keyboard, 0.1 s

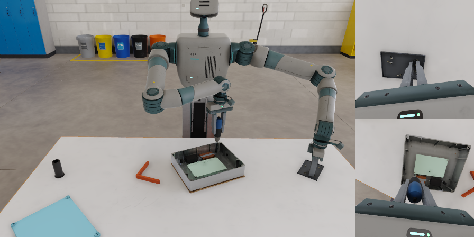R 207 703 1220, 0 100 0, -92 0 -38, 37. L 685 881 1092, -1 100 1, -43 0 -90, 11. Base. Camera 896, 0 46 89, 100 1 0

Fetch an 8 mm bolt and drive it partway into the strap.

R> x37 L> r1 w1 x3
